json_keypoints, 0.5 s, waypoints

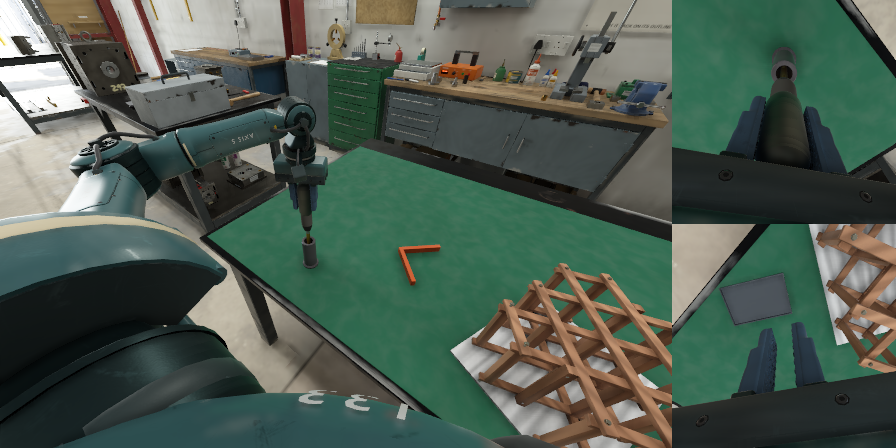R 399 -365 268, 0 0 -100, 51 86 0, 16. L 440 414 222, 0 1 -100, -50 87 0, 34. Base. Head 38 41. Camera 96 52 584, 60 46 -65, 61 -79 0
{"right": {"points": [399.3, -365.6, 388.1, 389.6, -380.8, 268.1, 407.8, -349.7, 268.1]}, "left": {"points": [440.1, 413.8, 342.5, 426.9, 438.0, 222.6, 453.7, 390.9, 222.4]}, "base": [0.0, 0.0, 0.000], "head": [0.658, 0.712]}

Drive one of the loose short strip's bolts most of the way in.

{"right": {"points": [399.1, -365.7, 388.0, 389.5, -381.0, 268.0, 407.7, -349.9, 268.1]}, "left": {"points": [441.4, 401.0, 405.2, 436.7, 410.3, 285.3, 446.6, 392.9, 285.2]}, "base": [0.1, 0.2, 0.000]}
